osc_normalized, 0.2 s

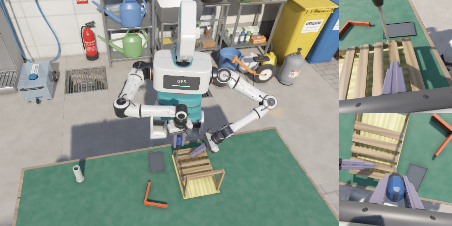R 376 4 215, 1 0 -100, 34 -94 0, 34. L 335 102 72, 17 -70 -69, -97 -25 1, 0. Base. Camera 1306 -53 1395, -71 0 -71, -5 100 4

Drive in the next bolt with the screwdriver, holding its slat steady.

[0.005, -0.002, -0.031, 0.000, 0.000, 0.000, 1.00, 0.000, 0.000, 0.000, 0.000, 0.000, 0.000, 1.00, 0.000, 0.000, 0.000]
